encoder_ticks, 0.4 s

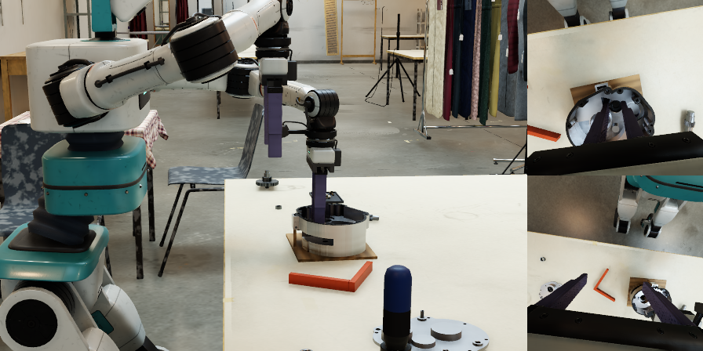R joints 110 40 -86 108 -70 101 -110, 401 -158 268, 0 0 -100, 0 100 0, 128. L joints 86 15 -94 74 -91 84 -120, 515 51 62, -2 0 -100, 0 100 0, 28. Torso joints 310. Base. Camera 318 -1601 519, 4 98 -21, 100 -5 -1
3302,2509,1070,3274,1254,3200,795,128,3030,2213,974,2894,1015,3009,682,28,310,0,0,2048

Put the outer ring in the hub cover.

3302,2509,1070,3274,1254,3201,794,128,3033,2213,975,2894,1017,3012,683,32,309,0,0,2048
